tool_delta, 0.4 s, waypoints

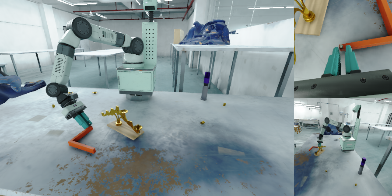R -295 377 603, 64 72 -26, -37 0 -93, 15. Camera 401, 0 36 93, 100 0 0

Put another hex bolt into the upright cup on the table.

R511500492500445500500
